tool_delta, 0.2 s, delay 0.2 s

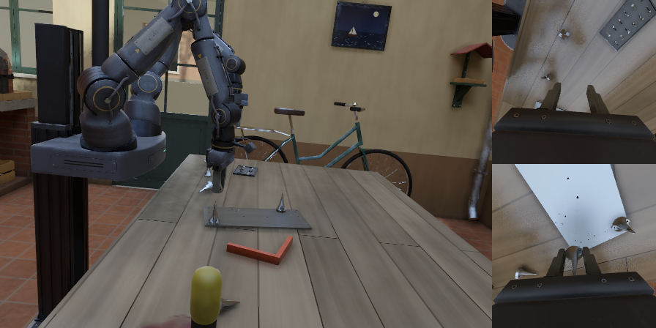R -53 333 1071, -3 100 8, -29 7 -95, 32. L -40 183 1425, 2 99 -15, 89 5 45, 48. Base. Camera 415, 2 23 97, 100 -9 0

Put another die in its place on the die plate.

R502535544491505510468 L523511493495516497500 B500500500
